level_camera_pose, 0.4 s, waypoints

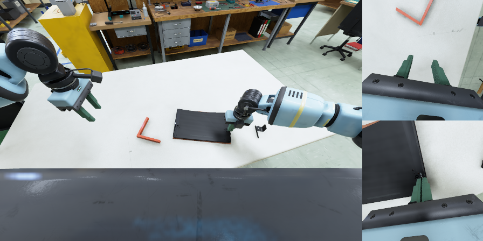R 258 548 317, -2 100 0, 99 2 -10, 1. L -312 340 265, 1 100 0, 1 0 -100, 46. Base. Head 0 56. Camera 1361, 0 83 56, 100 0 0
R565637329498600500599502490001 L422585316501600500501500400046 B500500500 E500500

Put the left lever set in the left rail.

R565639330499600500599501489000
